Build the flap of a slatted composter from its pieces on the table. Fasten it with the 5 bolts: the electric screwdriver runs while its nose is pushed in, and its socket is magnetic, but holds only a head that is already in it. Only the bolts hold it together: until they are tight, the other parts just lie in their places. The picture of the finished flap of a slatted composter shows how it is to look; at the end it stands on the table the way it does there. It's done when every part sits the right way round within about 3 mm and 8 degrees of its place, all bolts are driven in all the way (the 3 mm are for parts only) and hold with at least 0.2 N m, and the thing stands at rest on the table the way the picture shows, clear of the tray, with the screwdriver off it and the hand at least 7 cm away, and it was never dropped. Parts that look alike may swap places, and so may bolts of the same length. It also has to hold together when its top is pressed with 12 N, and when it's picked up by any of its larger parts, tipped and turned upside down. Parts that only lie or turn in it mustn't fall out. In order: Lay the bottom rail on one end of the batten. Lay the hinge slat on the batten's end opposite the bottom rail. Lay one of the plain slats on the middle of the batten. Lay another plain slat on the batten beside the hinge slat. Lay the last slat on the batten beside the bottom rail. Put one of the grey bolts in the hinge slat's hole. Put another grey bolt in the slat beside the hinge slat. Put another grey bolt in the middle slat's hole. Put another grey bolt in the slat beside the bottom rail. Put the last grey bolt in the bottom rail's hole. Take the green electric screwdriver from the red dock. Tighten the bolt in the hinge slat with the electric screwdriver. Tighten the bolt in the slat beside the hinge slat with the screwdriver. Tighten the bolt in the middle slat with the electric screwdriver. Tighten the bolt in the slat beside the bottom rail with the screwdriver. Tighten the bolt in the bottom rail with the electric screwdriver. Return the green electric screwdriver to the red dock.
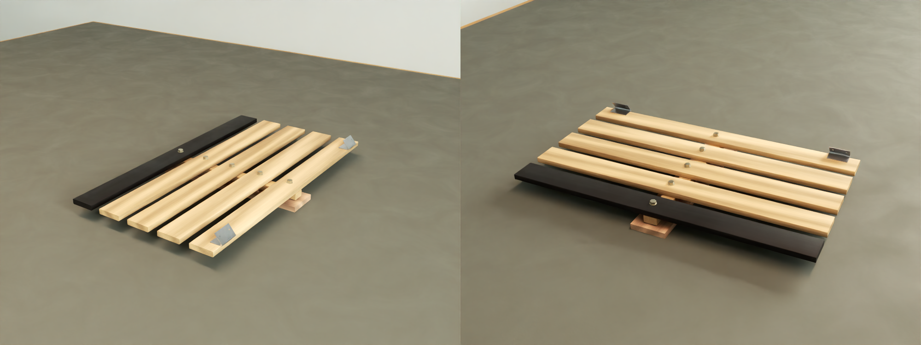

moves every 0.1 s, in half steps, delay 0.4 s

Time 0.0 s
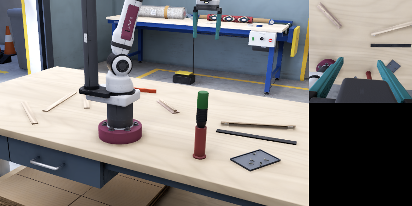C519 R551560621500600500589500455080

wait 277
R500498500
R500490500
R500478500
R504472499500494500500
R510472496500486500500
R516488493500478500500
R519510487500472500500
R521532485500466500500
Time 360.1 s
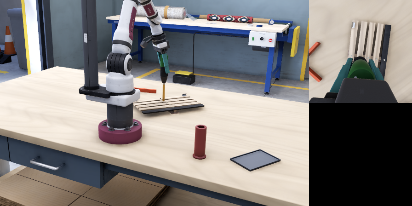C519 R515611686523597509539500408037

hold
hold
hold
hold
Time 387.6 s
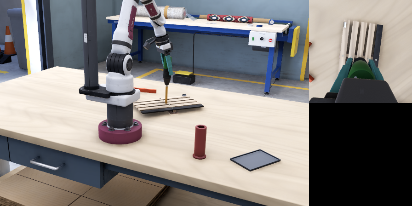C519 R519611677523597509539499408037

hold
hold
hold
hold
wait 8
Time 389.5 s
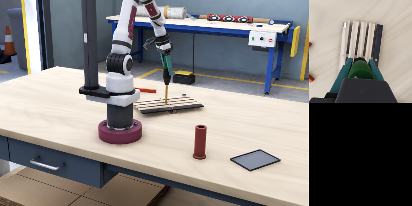C519 R519611677523597509538499407037

R499510499
R499504499
R500498500
R500496500
R499498501
R497500506499500501500
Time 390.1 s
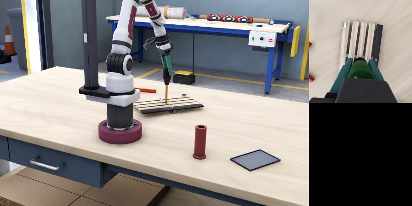C519 R519611677523597509538500407037

R497500511496500499500
R494500514493500499500
R493500518492500497500
R493502518492500497500
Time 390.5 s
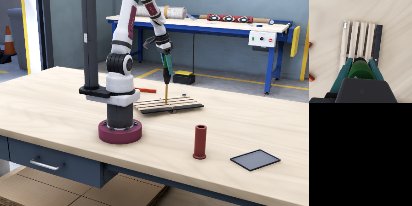C519 R519610678523597508538499407037

R491502520492500497500
R490502518493500496500
R490502518493500496500
R493502518492500497500
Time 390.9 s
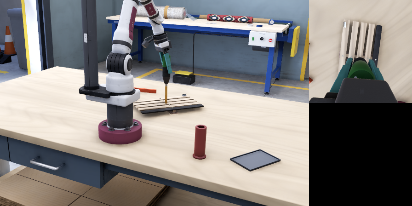C519 R518610681526597499538489408037

R496504518489500497500
R493504518490500496500
R493506518490498496500
R493506518490498496500
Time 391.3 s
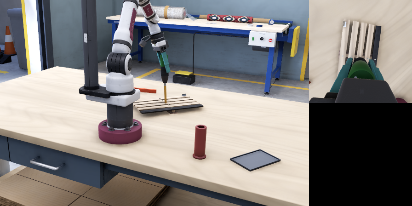C519 R516610684529595492537481409037

R496508518490498496500
R496508518490500496500
R496508516490500496500
R497508514493500496500
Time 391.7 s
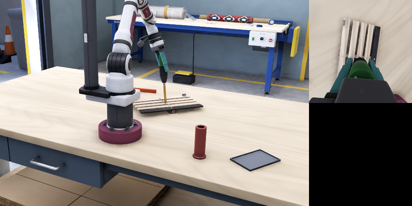C519 R515611688533593482536470412037

R498506510494498497500
R499504507497498497500
R501500504
R504496501501500499500
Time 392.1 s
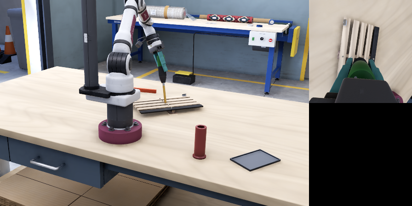C519 R514613691535590473535461415037

R504490501
R503488500
R500492500
hold
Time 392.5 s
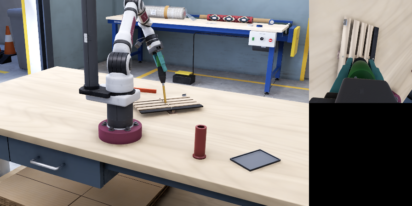C519 R513613692536589471535459416037

hold
hold
hold
hold
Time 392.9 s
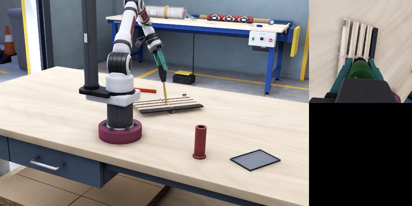C519 R514612692537589472535459416037

hold
hold
hold
hold
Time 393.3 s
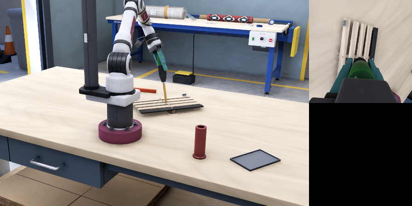C519 R514612692537589472535459416037

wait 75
R500494497
R503486494503500500500
R507476482508500503500
R513470468515500507500
R517470452523500509500
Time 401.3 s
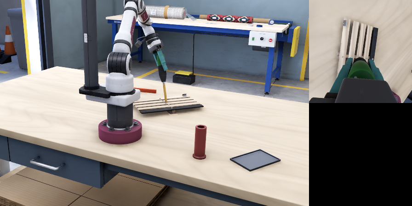C519 R514611692537589472535459416037

R518474441527500510500
R516478434530502510500
R519486434528502512500
R518492441524502510500
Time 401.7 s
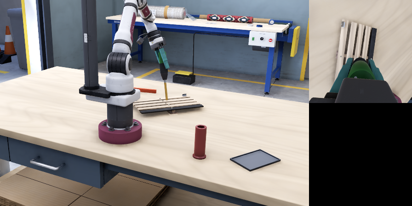C519 R516607686533593483536470412037

R515498452518500507500
R509502469513500504500
R504506484508500503500
R503508494
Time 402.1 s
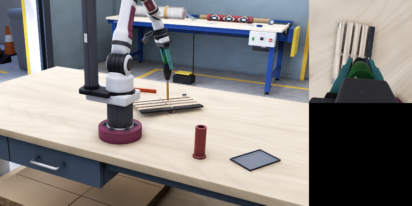C519 R520604672526597503537493407037

R501506499
R500504500
hold
R500500500
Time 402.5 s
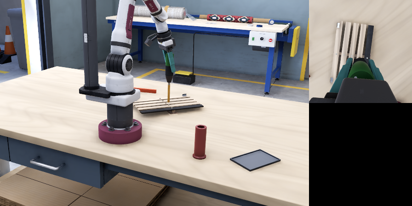C519 R521606668524597510537500407037

hold
hold
hold
hold
hold
